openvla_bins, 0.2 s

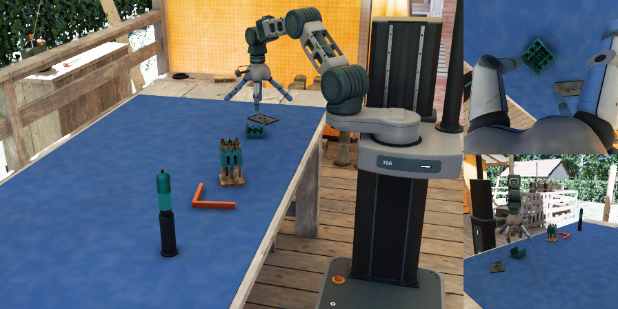R 104 -205 2198, 3 92 40, 13 -40 91, 93, tips 0 -56 158, 124 0 138, 0 56 158, -124 0 138. Base. Camera 823, -3 -92 -40

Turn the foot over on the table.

129 144 135 128 129 128 148 128 128 128 128 128 128 128 128 128 128 128 128 128 128 128
